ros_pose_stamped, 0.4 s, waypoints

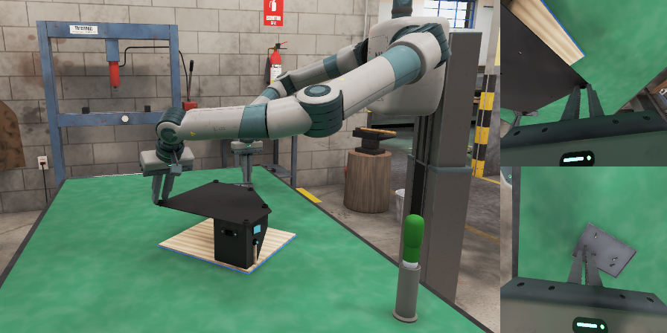R 557 -288 30, 0 0 -100, 93 36 0, 8. L 807 300 142, 27 -47 -84, 87 49 0, 17. Base. Camera 579 1355 486, -2 -97 -24, -100 2 0
right_pose: {position: {x: 0.5566, y: -0.2884, z: 0.0296}, orientation: {x: -0.566, y: -0.825, z: -0.001, w: 0.002}}
right_gripper: {position: 0.0075}
left_pose: {position: {x: 0.8075, y: 0.2996, z: 0.1424}, orientation: {x: 0.483, y: 0.828, z: -0.143, w: 0.245}}
left_gripper: {position: 0.0167}
base: {forward: 0.0000, left: 0.0000, turn_left: 0.000}

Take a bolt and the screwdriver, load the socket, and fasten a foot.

right_pose: {position: {x: 0.5552, y: -0.2834, z: 0.0245}, orientation: {x: -0.566, y: -0.825, z: -0.001, w: 0.002}}
right_gripper: {position: 0.0088}
left_pose: {position: {x: 0.8076, y: 0.2997, z: 0.1412}, orientation: {x: 0.483, y: 0.829, z: -0.142, w: 0.245}}
left_gripper: {position: 0.0107}
base: {forward: 0.0000, left: 0.0001, turn_left: 0.000}
